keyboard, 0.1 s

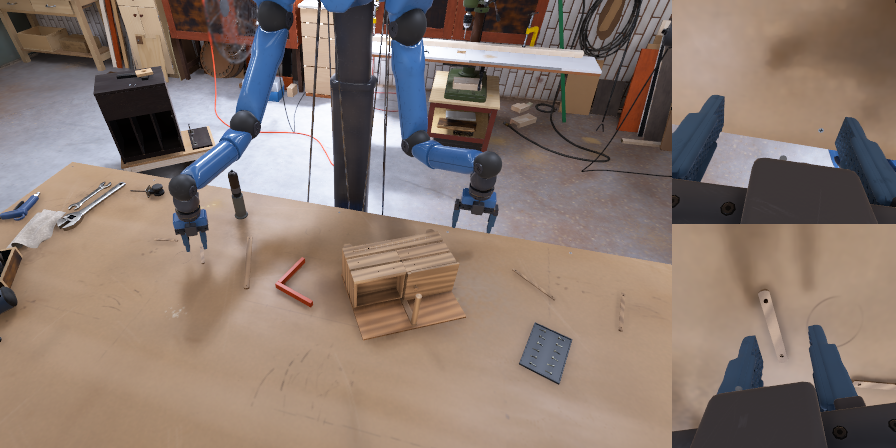R -453 894 909, -7 100 -2, -96 -7 -28, 40. L 417 850 944, 1 100 -1, -96 1 27, 94. Base. Camera 948, -1 67 75, 100 1 0

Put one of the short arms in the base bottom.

R> d1 f3 w1 q1 x30
